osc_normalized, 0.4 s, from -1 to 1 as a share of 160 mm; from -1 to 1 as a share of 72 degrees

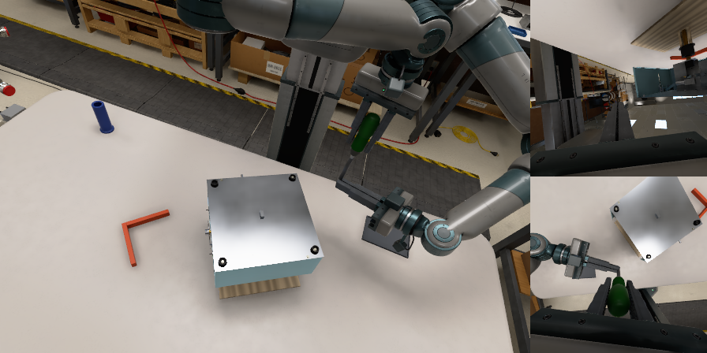R 379 181 357, 0 -1 -100, -26 -97 1, 35. L 384 190 204, -41 -89 -20, 91 -42 0, 2. Base. Camera 932 75 805, -62 -11 -77, -32 94 13

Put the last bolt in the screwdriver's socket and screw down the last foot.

[0.001, -0.005, -0.002, -0.002, 0.002, 0.334, 0.61, 0.000, 0.000, 0.000, 0.000, 0.000, 0.000, 1.00, 0.000, 0.000, 0.000]
